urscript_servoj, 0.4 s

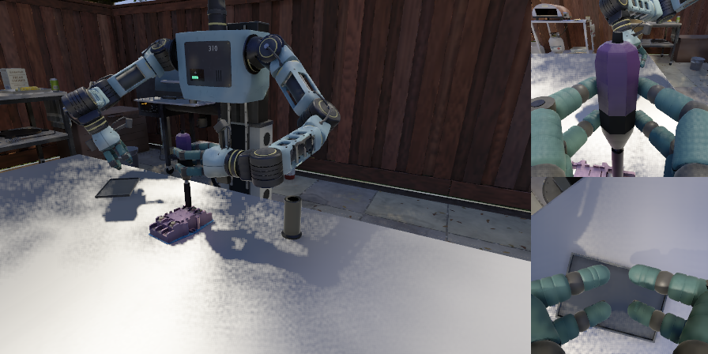R joints 51 34 -62 92 84 -96 -3, 408 -95 68, -35 25 -90, 58 82 1, 14, tips 19 -15 109, 19 15 109, -19 15 109, -19 -15 109. L joints 22 47 -23 73 138 -87 -7, 469 215 163, 0 -100 -5, -100 0 -1, 27, tips 19 20 130, 19 -23 131, -19 -23 131, -19 20 130. Torso joints 670. Base. Camera 998 734 375, -82 -47 -34, -50 87 1
servoj([0.8955, 0.5852, -1.0823, 1.6125, 1.4682, -1.6810, -0.0473]) # right
rq_move(224) # right
set_thumb([0.019, -0.015, 0.109]) # right
set_index([0.019, 0.015, 0.109]) # right
set_middle([-0.019, 0.015, 0.109]) # right
set_ring([-0.019, -0.015, 0.109]) # right
servoj([0.3810, 0.8160, -0.4033, 1.2816, 2.4061, -1.5172, -0.1155]) # left
rq_move(194) # left
set_thumb([0.019, 0.020, 0.130]) # left
set_index([0.019, -0.023, 0.131]) # left
set_middle([-0.019, -0.023, 0.131]) # left
set_ring([-0.019, 0.020, 0.130]) # left
set_torso([0.670])
set_base([0.000, 0.000, 0.0000])

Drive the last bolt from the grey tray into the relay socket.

servoj([0.8965, 0.5840, -1.0826, 1.6106, 1.4682, -1.6820, -0.0474]) # right
set_thumb([0.019, -0.014, 0.109]) # right
servoj([0.3818, 0.8112, -0.4067, 1.2706, 2.4019, -1.5215, -0.1214]) # left
rq_move(227) # left
set_thumb([0.019, -0.004, 0.119]) # left
set_index([0.017, 0.016, 0.109]) # left
set_middle([-0.021, 0.016, 0.109]) # left
set_ring([-0.021, -0.017, 0.108]) # left
set_base([0.000, 0.000, 0.0002])
